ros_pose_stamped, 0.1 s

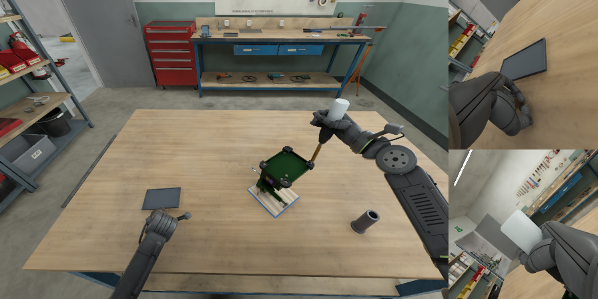R 564 -263 390, 34 94 3, 94 -34 4, 0, tips 15 43 98, 17 45 104, 4 35 100, -11 40 102, -24 56 92. L 426 223 0, 0 0 -100, -80 -60 0, 1, tips 15 -30 90, 15 -50 91, 6 -37 53, -8 -36 47, -18 -35 43. Base. Camera 136 -1 671, 72 0 -69, 0 -100 0
right_pose: {position: {x: 0.5638, y: -0.2625, z: 0.3898}, orientation: {x: -0.562, y: -0.412, z: -0.594, w: 0.403}}
right_gripper: {position: 0.0000}
right_thumb: {thumb_x: 0.0147, thumb_y: 0.0425, thumb_z: 0.0985}
right_index: {index_x: 0.0173, index_y: 0.0452, index_z: 0.1044}
right_middle: {middle_x: 0.0041, middle_y: 0.0353, middle_z: 0.1000}
right_ring: {ring_x: -0.0107, ring_y: 0.0399, ring_z: 0.1021}
right_little: {little_x: -0.0243, little_y: 0.0560, little_z: 0.0919}
left_pose: {position: {x: 0.4256, y: 0.2232, z: 0.0000}, orientation: {x: 0.896, y: -0.445, z: -0.002, w: 0.001}}
left_gripper: {position: 0.0014}
left_thumb: {thumb_x: 0.0149, thumb_y: -0.0296, thumb_z: 0.0898}
left_index: {index_x: 0.0152, index_y: -0.0499, index_z: 0.0906}
left_middle: {middle_x: 0.0057, middle_y: -0.0374, middle_z: 0.0534}
left_ring: {ring_x: -0.0085, ring_y: -0.0358, ring_z: 0.0475}
left_little: {little_x: -0.0182, little_y: -0.0348, little_z: 0.0432}
base: {forward: 0.0000, left: 0.0000, turn_left: 0.000}

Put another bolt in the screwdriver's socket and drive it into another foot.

right_pose: {position: {x: 0.5633, y: -0.2624, z: 0.3907}, orientation: {x: -0.563, y: -0.413, z: -0.592, w: 0.402}}
right_thumb: {thumb_x: 0.0217, thumb_y: 0.0675, thumb_z: 0.0805}
right_index: {index_x: 0.0163, index_y: 0.0174, index_z: 0.0874}
right_middle: {middle_x: 0.0041, middle_y: 0.0353, middle_z: 0.0993}
right_ring: {ring_x: -0.0105, ring_y: 0.0392, ring_z: 0.1018}
right_little: {little_x: -0.0240, little_y: 0.0555, little_z: 0.0919}
left_pose: {position: {x: 0.4215, y: 0.2286, z: 0.0165}, orientation: {x: 0.896, y: -0.445, z: -0.002, w: 0.000}}
left_gripper: {position: 0.0043}
left_thumb: {thumb_x: 0.0149, thumb_y: -0.0266, thumb_z: 0.0908}
left_index: {index_x: 0.0152, index_y: -0.0529, index_z: 0.0916}
left_middle: {middle_x: 0.0057, middle_y: -0.0354, middle_z: 0.0594}
left_ring: {ring_x: -0.0085, ring_y: -0.0338, ring_z: 0.0535}
left_little: {little_x: -0.0182, little_y: -0.0328, little_z: 0.0482}
